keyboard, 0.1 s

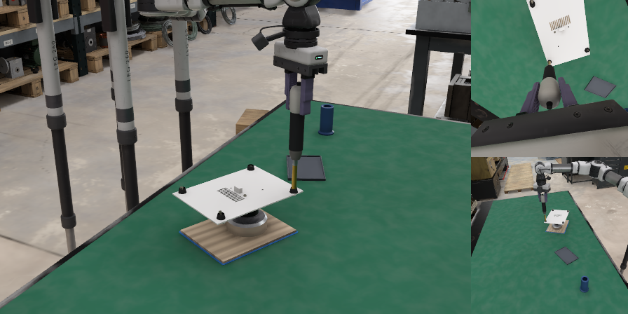R 120 386 1127, -1 100 -4, -53 3 84, 35. Base. Camera 670, 0 40 92, 100 1 0

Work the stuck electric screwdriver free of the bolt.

> x10
